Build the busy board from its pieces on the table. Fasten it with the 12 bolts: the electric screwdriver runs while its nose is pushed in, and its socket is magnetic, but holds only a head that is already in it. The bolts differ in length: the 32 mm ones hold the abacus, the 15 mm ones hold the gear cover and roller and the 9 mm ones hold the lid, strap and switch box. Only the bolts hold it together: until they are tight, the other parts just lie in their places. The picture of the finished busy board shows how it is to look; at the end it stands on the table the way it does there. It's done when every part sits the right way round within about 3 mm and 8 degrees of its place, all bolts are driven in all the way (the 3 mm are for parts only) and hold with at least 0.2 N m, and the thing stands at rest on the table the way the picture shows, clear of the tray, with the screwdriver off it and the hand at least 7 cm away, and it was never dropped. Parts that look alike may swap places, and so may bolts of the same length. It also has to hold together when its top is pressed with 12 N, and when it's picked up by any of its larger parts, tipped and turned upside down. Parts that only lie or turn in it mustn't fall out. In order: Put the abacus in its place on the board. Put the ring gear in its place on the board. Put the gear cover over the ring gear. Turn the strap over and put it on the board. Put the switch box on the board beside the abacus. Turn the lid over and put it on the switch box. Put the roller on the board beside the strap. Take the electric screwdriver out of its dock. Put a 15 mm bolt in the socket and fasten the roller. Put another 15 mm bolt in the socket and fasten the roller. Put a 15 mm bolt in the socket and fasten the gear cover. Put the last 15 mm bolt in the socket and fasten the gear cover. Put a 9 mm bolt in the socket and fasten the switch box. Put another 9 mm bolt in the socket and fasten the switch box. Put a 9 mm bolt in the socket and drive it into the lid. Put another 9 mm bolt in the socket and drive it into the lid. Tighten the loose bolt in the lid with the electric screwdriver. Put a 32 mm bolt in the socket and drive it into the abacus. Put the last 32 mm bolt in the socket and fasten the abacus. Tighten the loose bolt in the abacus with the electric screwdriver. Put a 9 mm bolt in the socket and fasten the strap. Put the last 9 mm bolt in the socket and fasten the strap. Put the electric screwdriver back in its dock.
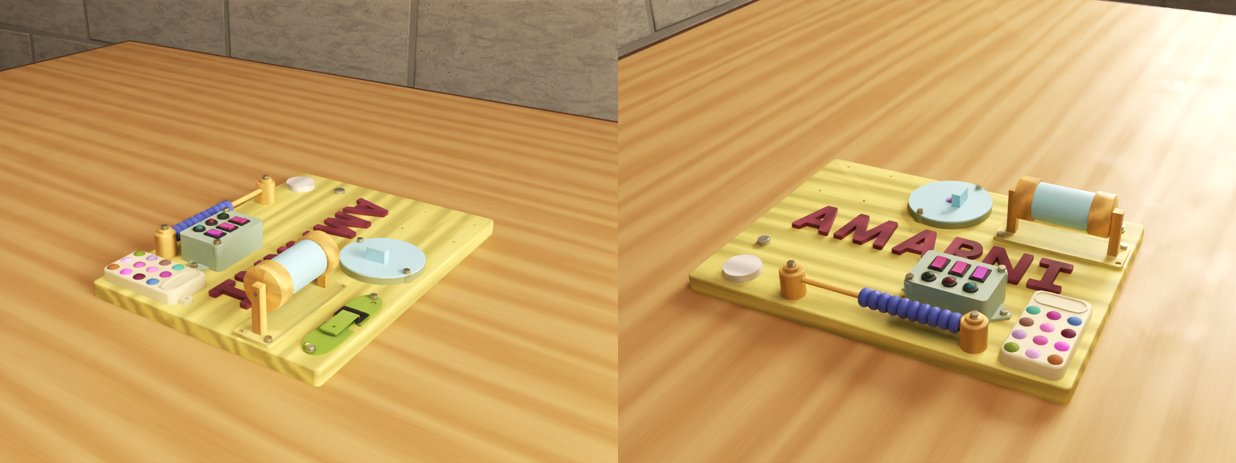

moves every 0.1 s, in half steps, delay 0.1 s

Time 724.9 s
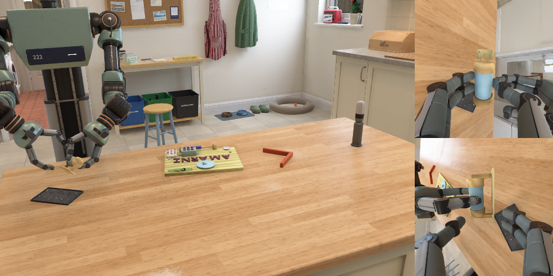C520 R372615525560577521446559440065t500458645i512540646m488540647e306575587 L388621526447562443436426480027t500521644i512477646m488478646e396589636

R498492501 L564504546496542476500
L574504557495548472500
L575506561495550472500
L577506562496552470500
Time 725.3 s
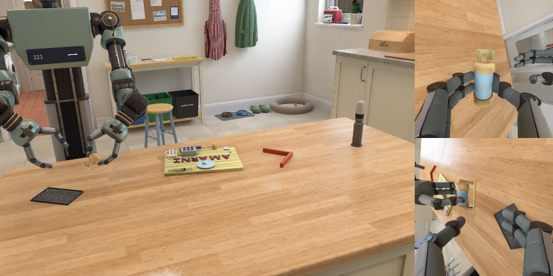C520 R371613524560577521446559440065t500458645i512540646m488540647e305575586 L403623537443571458420440506027t500521644i512477646m488478646e408586636

L575504559496552470500
L576504557496552470500
L576506557496552470500
L573506561494552469500
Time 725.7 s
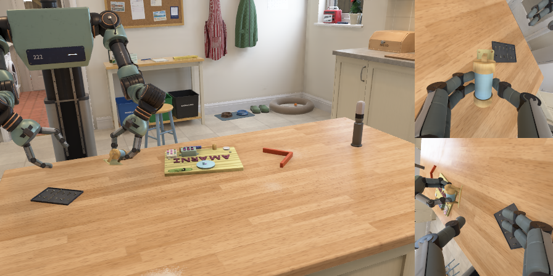C520 R371613524560577521446559440065t500458645i512540646m488540647e305575586 L420625550448582477418459540027t500521644i512477646m488478646e418583635

L572506563494552467500
L574506563496554468500
L571506558496552470500
L575508561496552468500
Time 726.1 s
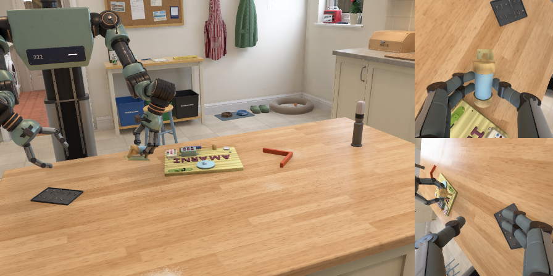C520 R371613524560577521446559440065t500458645i512540646m488540647e305575586 L438627564462592492433479572027t500521644i512477646m488478646e425581638

L573508561496552470500
L575508561494554467500
L571510560496552470500
L567512557495548472500
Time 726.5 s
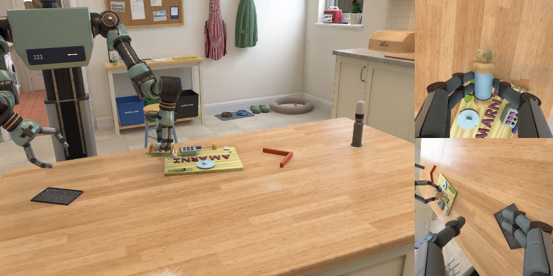C520 R371613524560577521446559440065t500458645i512540646m488540647e305575586 L455629577483599498463495593027t500521644i512477646m488478646e429583646

L565516552495544472500t500470486
L542524536497530481500i500526489
L516530517
L501522504501502498500
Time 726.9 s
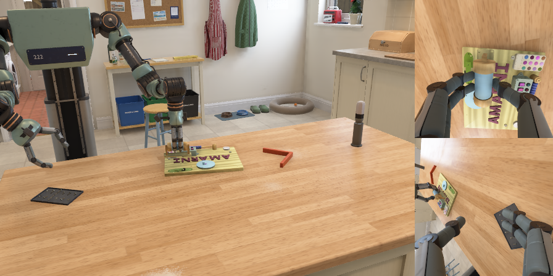C520 R371613525560577521446559440065t500458645i512540646m488540647e305575586 L467634586499600498490502599027t500521645i512477646m488478646e433585657

L496506499
hold
hold
hold
